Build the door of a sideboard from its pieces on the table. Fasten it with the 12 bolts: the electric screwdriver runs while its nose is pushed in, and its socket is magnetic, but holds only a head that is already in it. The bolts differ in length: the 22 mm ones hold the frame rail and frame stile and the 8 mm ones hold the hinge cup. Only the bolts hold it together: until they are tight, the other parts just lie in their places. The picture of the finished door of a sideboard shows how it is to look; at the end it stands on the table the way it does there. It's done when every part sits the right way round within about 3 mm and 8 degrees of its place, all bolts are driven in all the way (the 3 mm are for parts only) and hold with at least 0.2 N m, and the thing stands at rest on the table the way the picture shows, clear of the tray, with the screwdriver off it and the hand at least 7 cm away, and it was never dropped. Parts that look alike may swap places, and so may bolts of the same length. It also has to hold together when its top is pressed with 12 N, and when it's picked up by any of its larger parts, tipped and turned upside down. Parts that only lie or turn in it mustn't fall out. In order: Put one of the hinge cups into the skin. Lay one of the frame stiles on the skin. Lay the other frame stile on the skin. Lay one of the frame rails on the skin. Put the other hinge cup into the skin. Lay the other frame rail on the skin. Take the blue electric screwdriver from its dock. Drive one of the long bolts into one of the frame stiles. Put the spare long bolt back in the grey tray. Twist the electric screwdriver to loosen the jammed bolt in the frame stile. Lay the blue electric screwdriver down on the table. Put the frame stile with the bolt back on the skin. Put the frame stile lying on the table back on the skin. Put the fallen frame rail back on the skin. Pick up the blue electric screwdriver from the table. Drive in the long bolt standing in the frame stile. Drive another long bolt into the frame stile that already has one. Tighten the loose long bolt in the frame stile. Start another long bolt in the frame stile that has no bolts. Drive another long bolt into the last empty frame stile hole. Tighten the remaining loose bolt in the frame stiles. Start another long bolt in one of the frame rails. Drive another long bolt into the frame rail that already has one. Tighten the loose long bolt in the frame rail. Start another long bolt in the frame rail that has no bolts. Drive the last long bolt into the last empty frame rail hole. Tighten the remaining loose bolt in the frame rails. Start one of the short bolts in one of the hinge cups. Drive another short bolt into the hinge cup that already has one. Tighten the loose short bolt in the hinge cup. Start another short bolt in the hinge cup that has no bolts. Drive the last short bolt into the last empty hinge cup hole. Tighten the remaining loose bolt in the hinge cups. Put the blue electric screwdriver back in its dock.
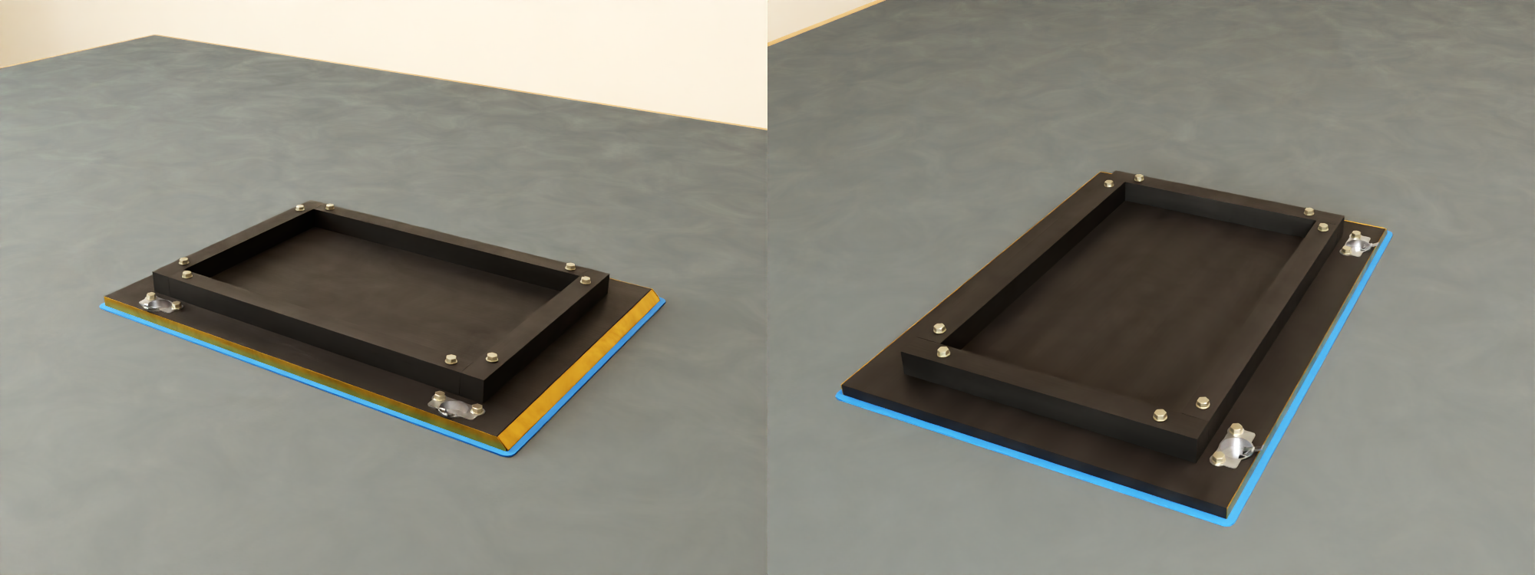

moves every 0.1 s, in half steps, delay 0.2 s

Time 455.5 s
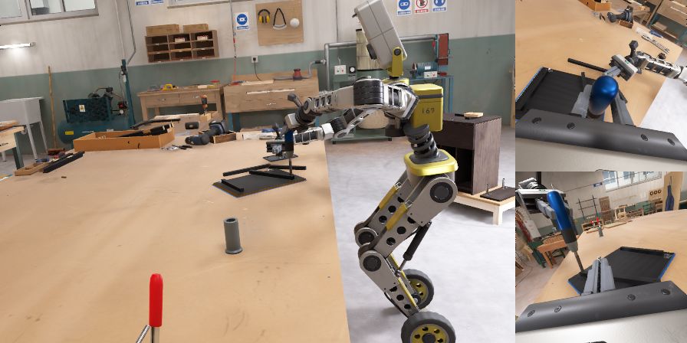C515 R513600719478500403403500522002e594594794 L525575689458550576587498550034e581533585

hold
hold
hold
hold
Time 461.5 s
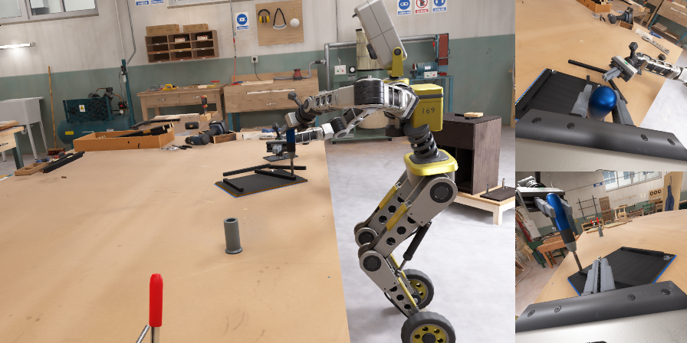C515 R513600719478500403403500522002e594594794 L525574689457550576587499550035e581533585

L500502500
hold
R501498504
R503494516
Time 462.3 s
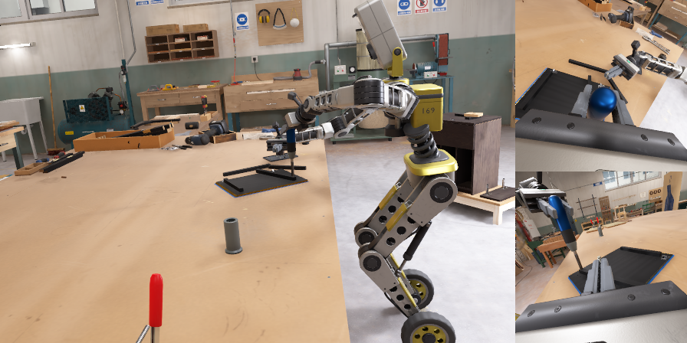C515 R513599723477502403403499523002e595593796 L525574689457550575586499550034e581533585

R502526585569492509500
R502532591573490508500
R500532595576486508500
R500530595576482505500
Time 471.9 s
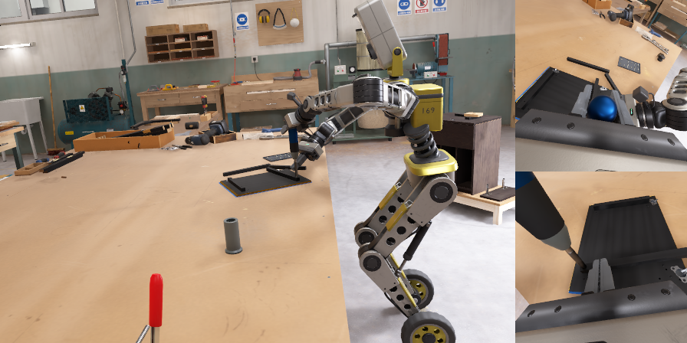C515 R528614691431557456446500584001e585591785 L525574689459551575587496550034e580532585

hold
hold
hold
hold
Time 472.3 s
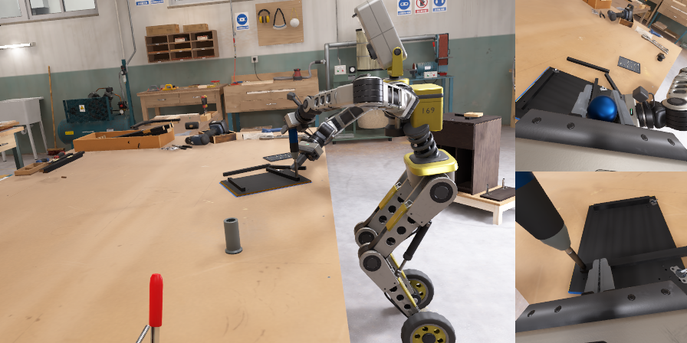C515 R528614691431557456446500584001e585591785 L525574689459551575587496550034e580532585

hold
hold
hold
hold
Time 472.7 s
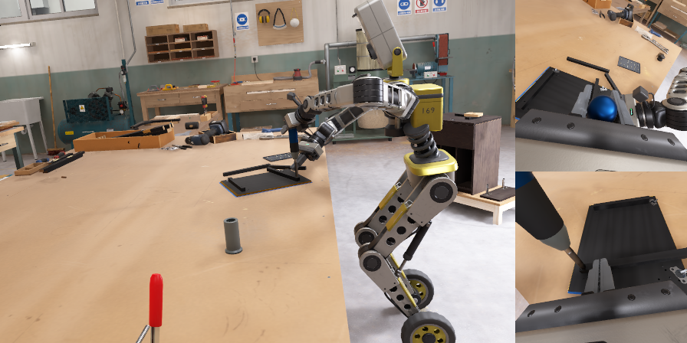C515 R528614691431557456446500584001e585591785 L525574689459551575587496550034e580532585

hold
hold
hold
hold
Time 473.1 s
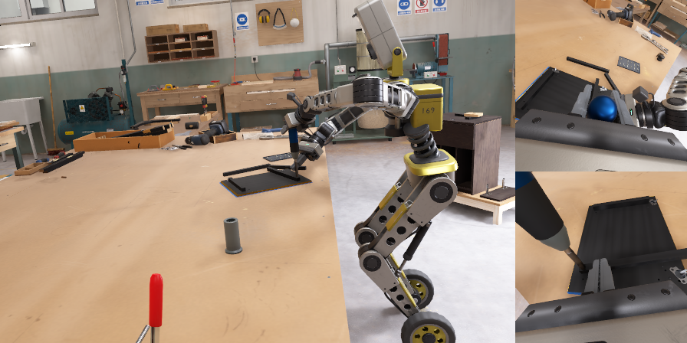C515 R528614691431557456446500584001e585591785 L525574690459552575587496550034e580532585

hold
hold
hold
hold
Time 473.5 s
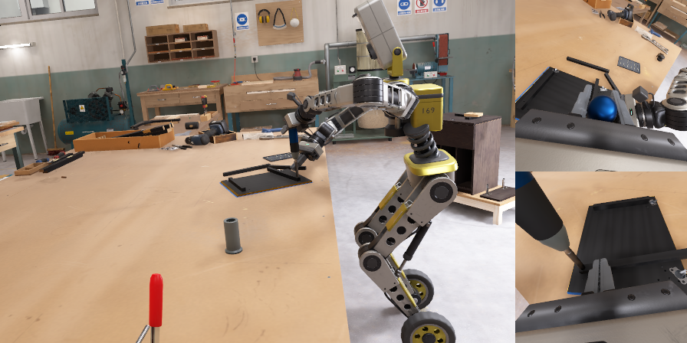C515 R528614691431557456446500584001e585591785 L525574690459552575587496550034e580532585

hold
hold
hold
hold
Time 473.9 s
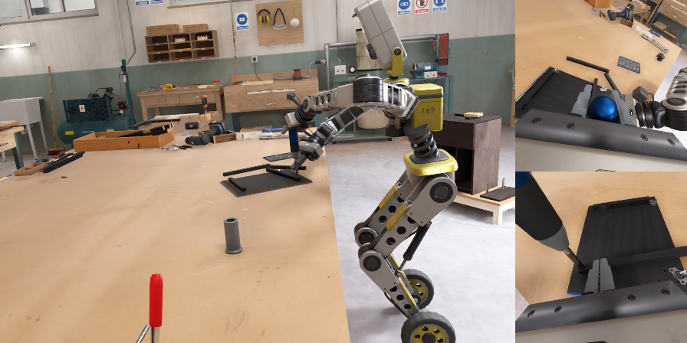C515 R528614691431557456446500584001e585591785 L525574690459552575587496550035e580532585

hold
hold
hold
L496500498
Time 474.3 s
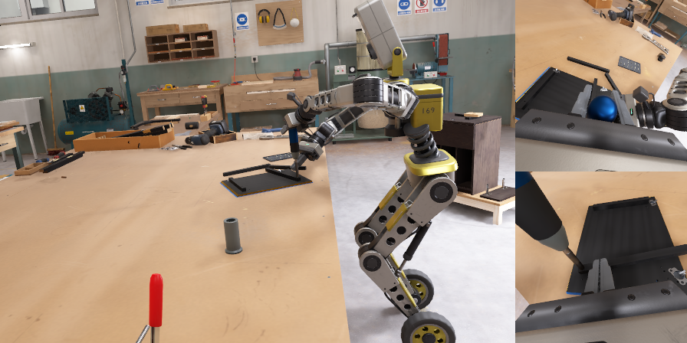C515 R528614691431557456446500584001e585591785 L525574689459552575586496550035e580532585

hold
L497498497
hold
hold
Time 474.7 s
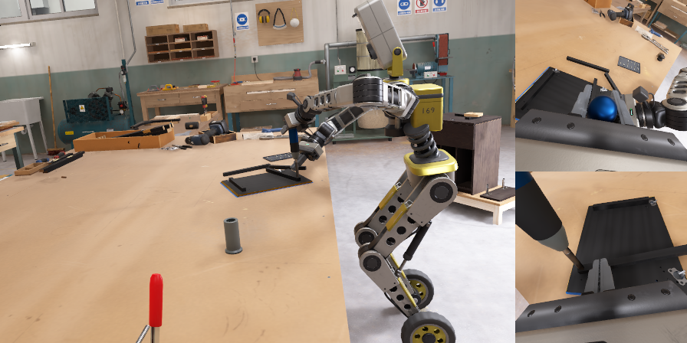C515 R528614691431557456446500584001e585591785 L525574690459552575587496550034e580532586

hold
hold
hold
hold
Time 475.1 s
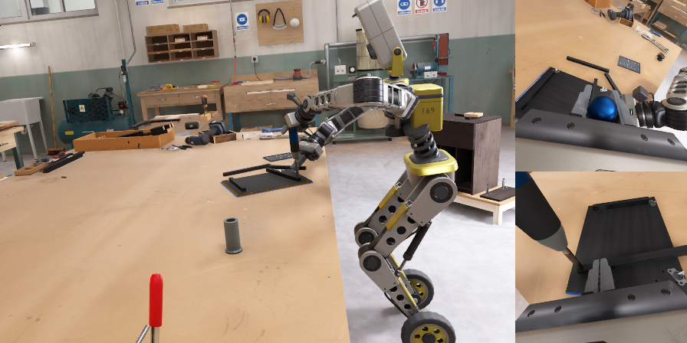C515 R528614691431557456446500584001e585591785 L525574689459552575586496550034e580532585

L497500500
L499498498
hold
hold
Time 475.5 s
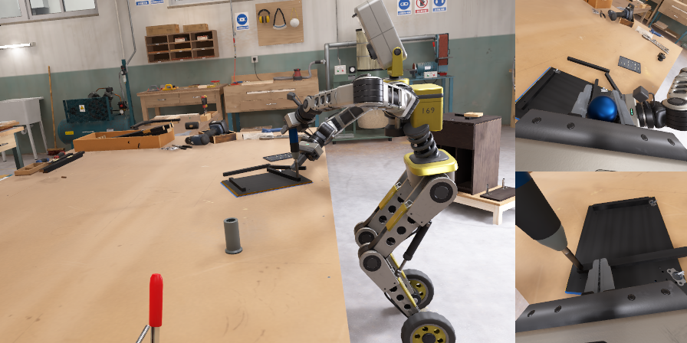C515 R528614691431557456446500584001e585591785 L525574689459552575586497550034e580532585

hold
hold
R500500494500498500500
R499500490
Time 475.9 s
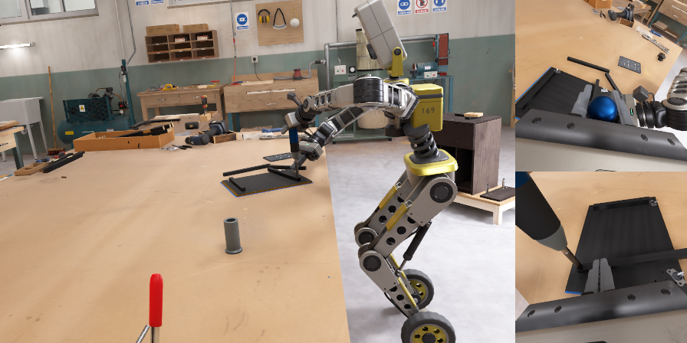C515 R528614691431557456446500584001e585591785 L525574689459552575586496550035e580532585

R498502483500496500500 L497500500
R499502477500494500500
R499506480 L499498498
R499510487500498500500
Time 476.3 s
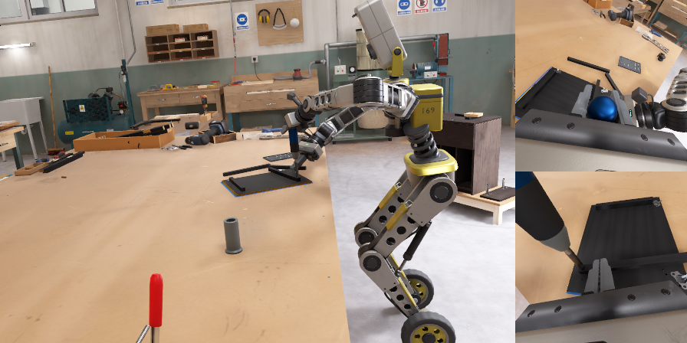C515 R528614689432557454444500583001e584591783 L525574689459552575587496550034e580532585

R501510492e484478500
R500512497e467444510
R500510503e464434510
R501508504e474448507
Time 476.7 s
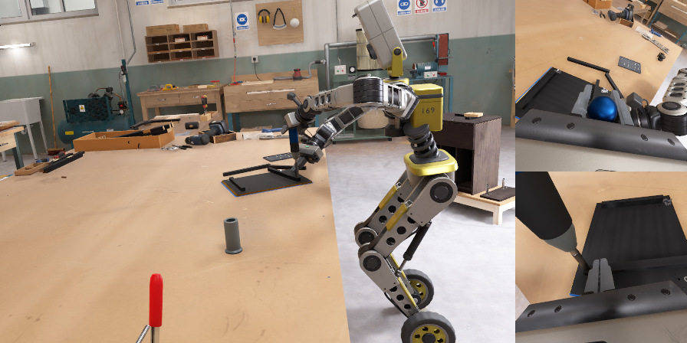C515 R528615686433557453443500582001e582590781 L525574689459551575587497550034e580532585

R501504502
hold
R500502500502500499500
hold
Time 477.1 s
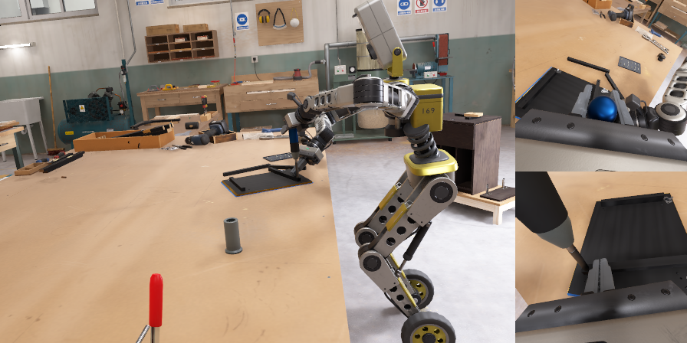C515 R528617686433557453443500582001e577580783 L525574689458551575586497550035e580532585

hold
hold
R498502501
hold
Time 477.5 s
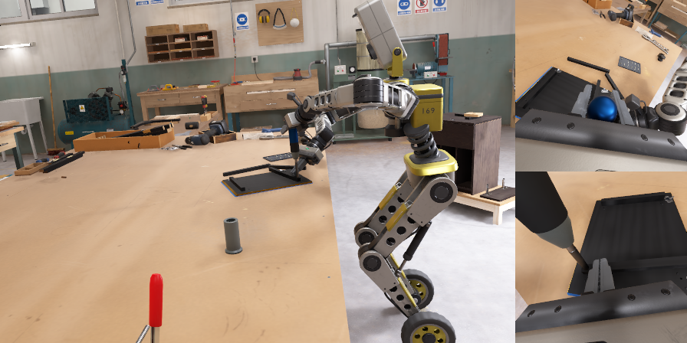C515 R528617686433558453443500582001e577580783 L525574689459551575587496550035e580532585

hold
hold
hold
hold
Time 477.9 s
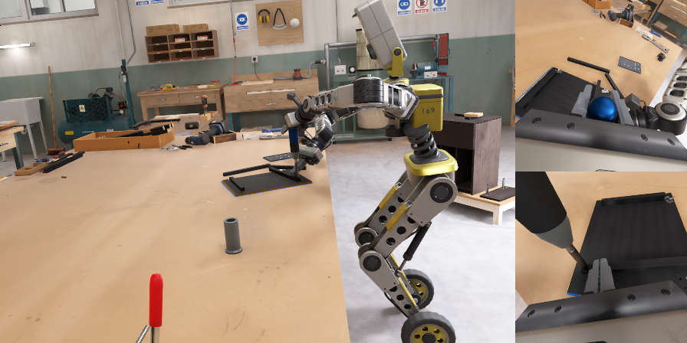C515 R528617686433558453443500582001e577580783 L525574689458551575586497550035e580532585

R500504503e493482501
hold
hold
hold
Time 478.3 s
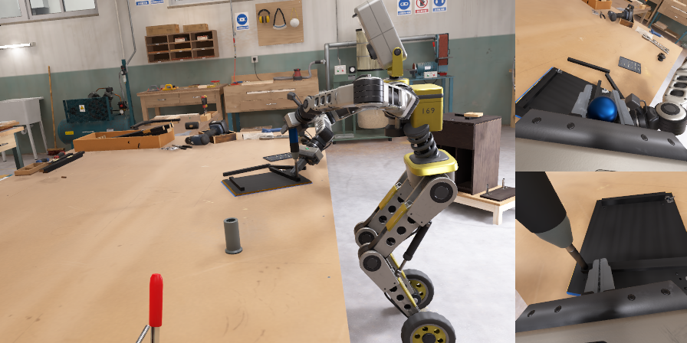C515 R528617686433557453443500582001e576578783 L525574689458551575587497550034e580532585

hold
hold
hold
hold
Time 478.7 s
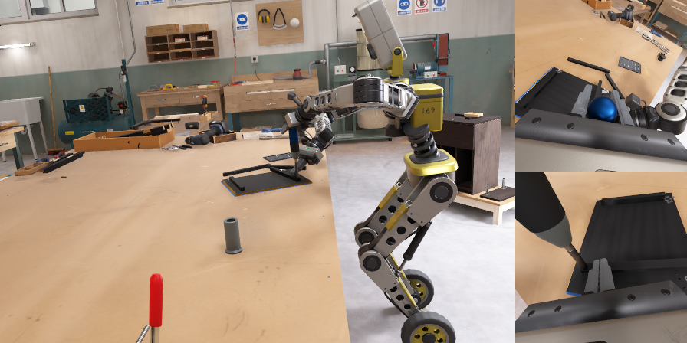C515 R528617686433557453443500582001e576577783 L525574689458551575586497550035e580532585

L499500498
L499500498
L502500496
L503500492
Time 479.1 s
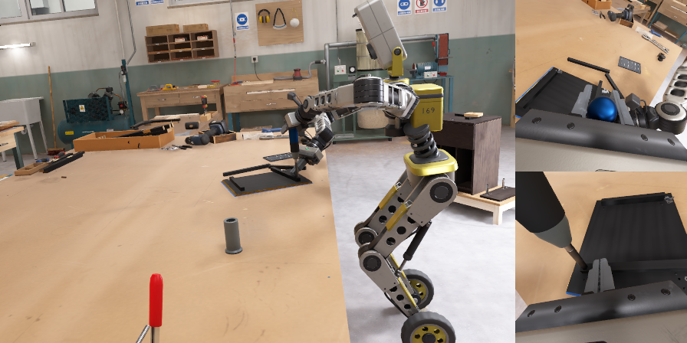C515 R528617686433557453443500582001e576577783 L525574689458551575587497550035e581532585

L505498488
L506498489
L508500488
L508500488
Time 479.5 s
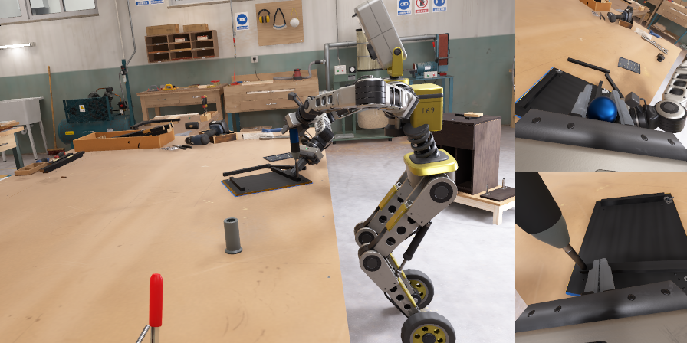C515 R528617686433557453443500582001e576577783 L526574688458550576587497550034e582533584

L508502488
L508502488
L507502486
L507500486
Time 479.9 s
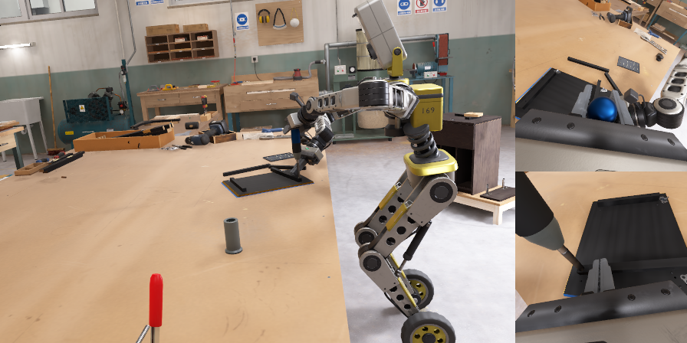C515 R528617686433557453443500582001e576577783 L527574686458550576587497550034e584534582

L507500486
L507500486e511512491
L507498486
L508498485
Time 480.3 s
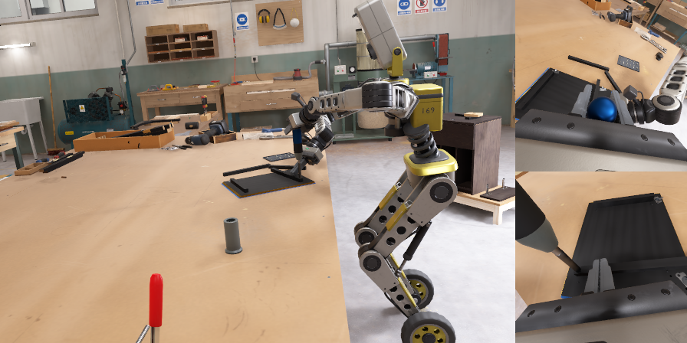C515 R528617686433557453443500582001e576577783 L528574685458550576587497550034e586535581

L507498486
L507498486
L505498488
hold
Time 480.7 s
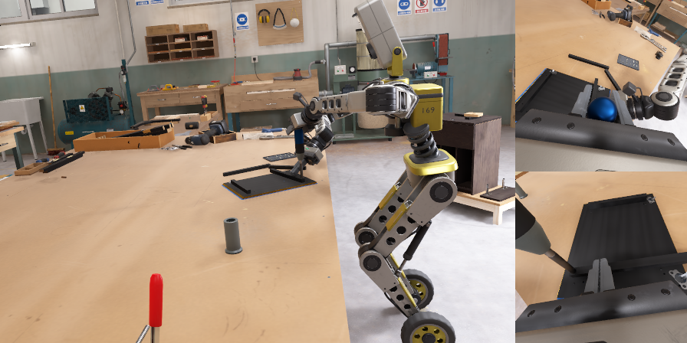C515 R528617686433557453443500582001e576577783 L530574683458550576587497550035e588537579

L502498493
hold
hold
hold
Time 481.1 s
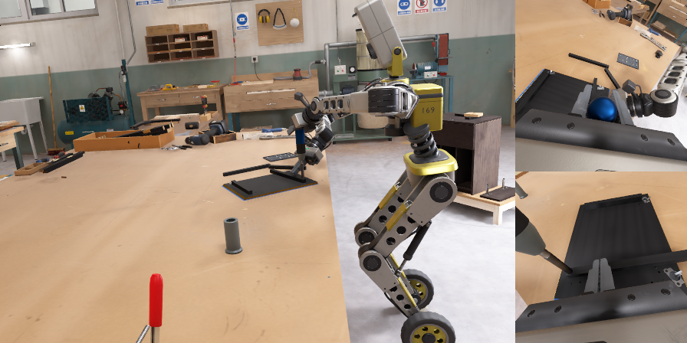C515 R528617686433557453443500582001e576577783 L531574681459551575587497550035e590538578

hold
hold
hold
hold
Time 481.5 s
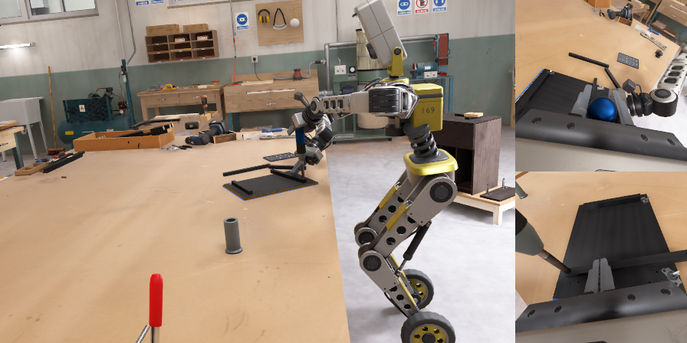C515 R528617686433557453443500582001e576577783 L531574681459551575587497550034e590538578

hold
hold
hold
hold
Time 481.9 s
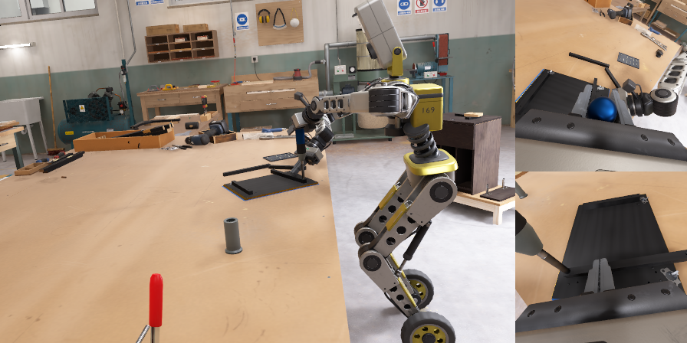C515 R528617686433557453443500582001e576577783 L531574681459552575587497550034e590538578

hold
hold
hold
hold
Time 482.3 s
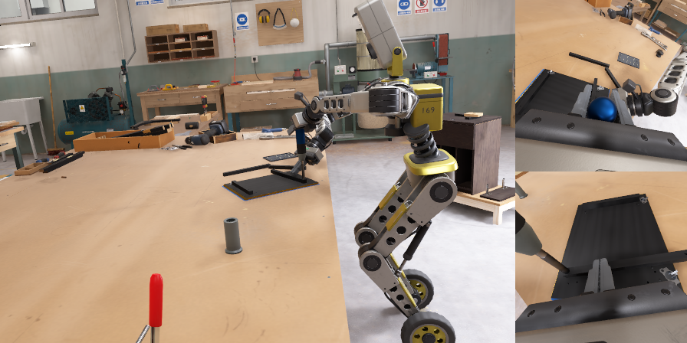C515 R528617686433557453443500582001e576577783 L531574681459552575587497550034e590538578

hold
hold
hold
hold
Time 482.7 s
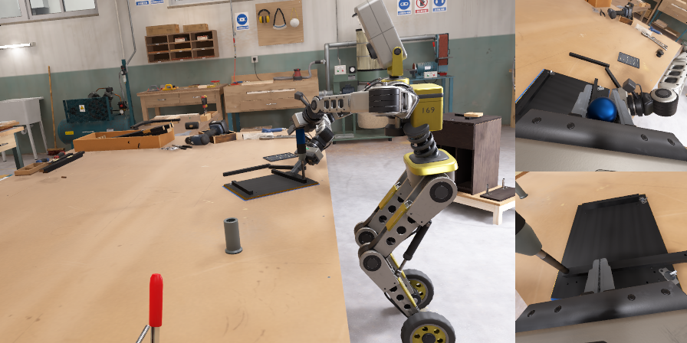C515 R528617686433557453443500582001e576577783 L531574681459552575587497550035e590538578

hold
hold
hold
hold
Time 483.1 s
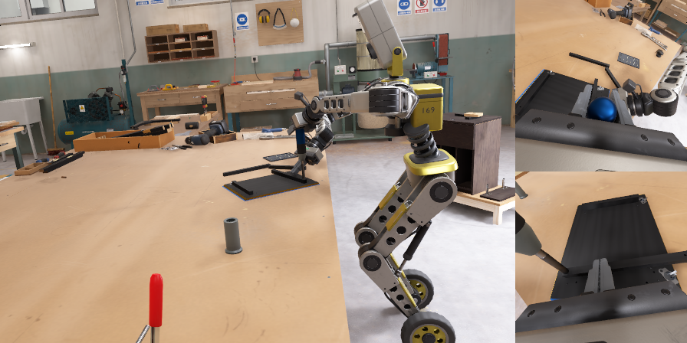C515 R528617686433557453443500582001e576577783 L531574681459552575587497550034e590538578

hold
L499500498
hold
hold
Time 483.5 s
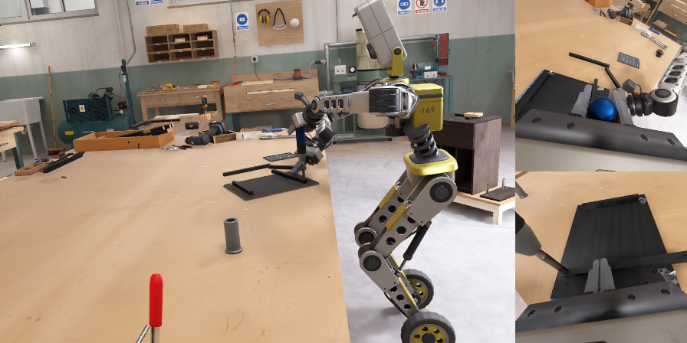C515 R528617686433557453443500582001e576577783 L531574681459552575587497550035e590538578

L499498498
hold
hold
hold
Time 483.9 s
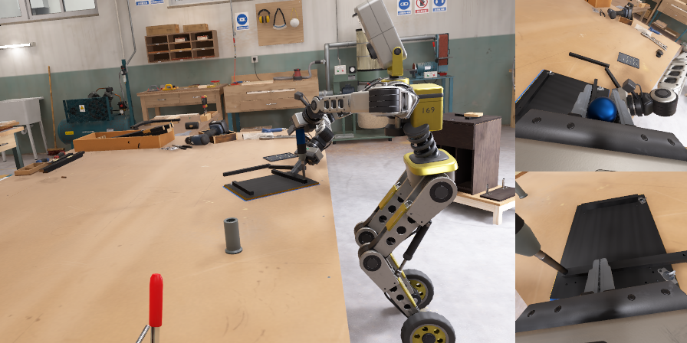C515 R528617686433557453443500582001e576577783 L531574681459552575587497550034e590538578

hold
L497500500
L499500498
L499500498
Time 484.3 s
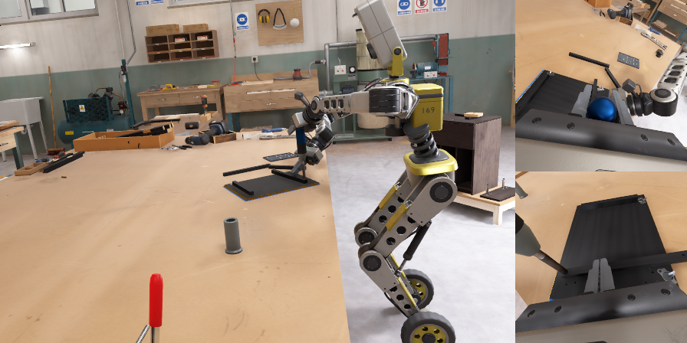C515 R528617686433557453443500582001e576577783 L531574681459552575587497550035e590538578

hold
hold
hold
hold
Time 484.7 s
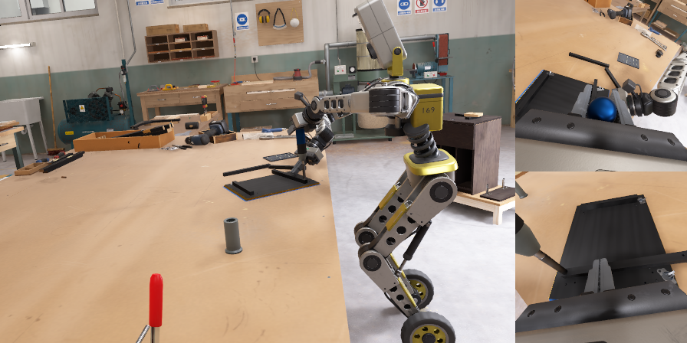C515 R528617686433557453443500582001e576577783 L531574681459552575587497550035e590538578

hold
hold
hold
hold
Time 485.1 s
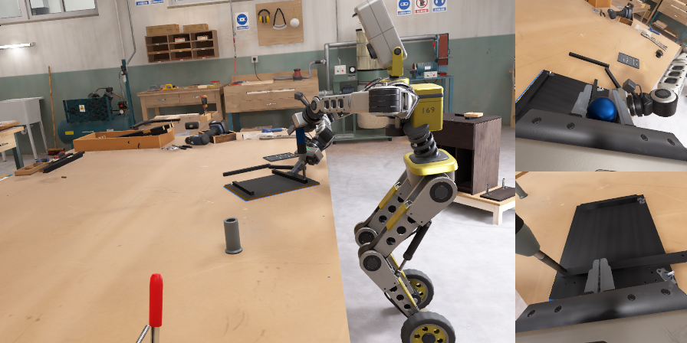C515 R528617686433557453443500582001e576577783 L531574681459552575587497550034e590538578

hold
hold
hold
hold
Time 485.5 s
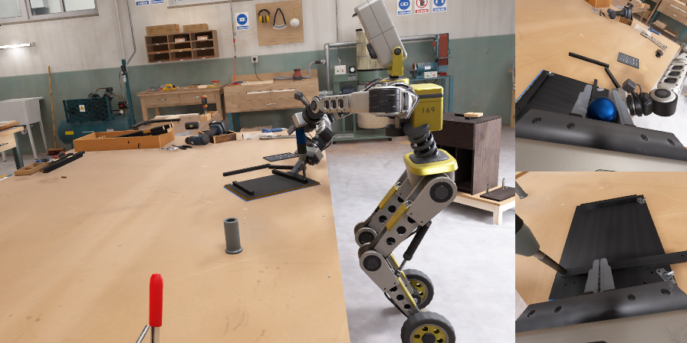C515 R528617686433557453443500582001e576577783 L531574681459552575587497550034e590538578

hold
hold
hold
hold
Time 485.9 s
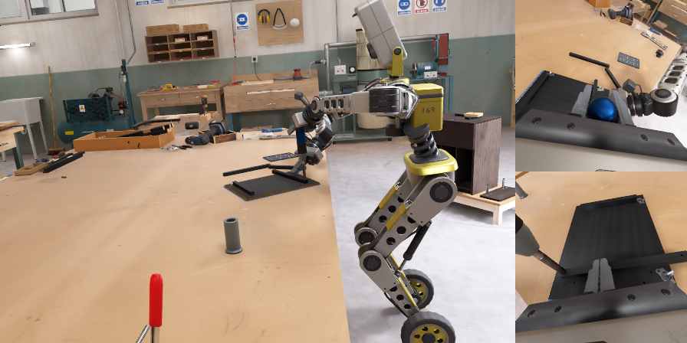C515 R528617686433557453443500582001e576577783 L531574681459552575587497550034e590538578

hold
hold
hold
hold
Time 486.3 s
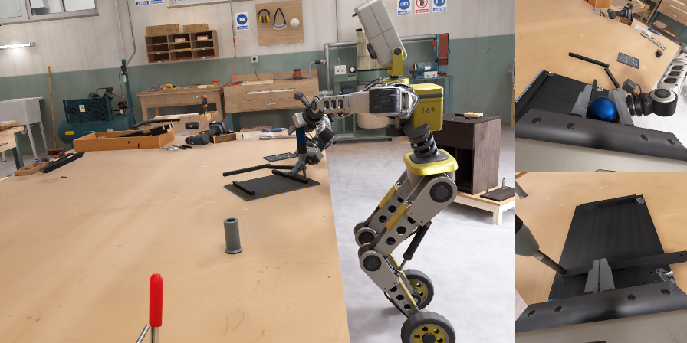C515 R528617686433557453443500582001e576577783 L531574681459552575587497550034e590538578

hold
R500500497
R502496496500498500500
R502490493500496500497
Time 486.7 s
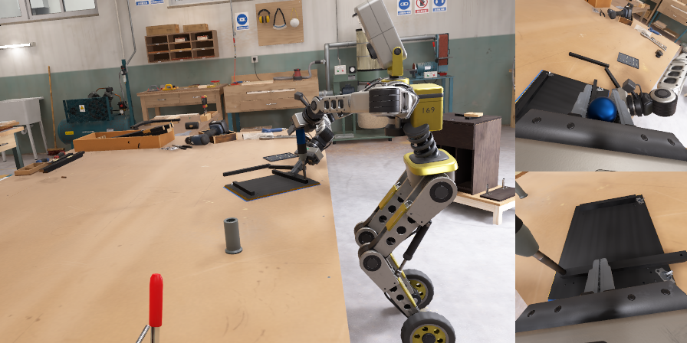C515 R528617686433557453443500582001e576577783 L531574681459552575587496550034e590538578

R504484489502492499500
R510486481503482497500
R515492474503474497500
R518498469502468496500
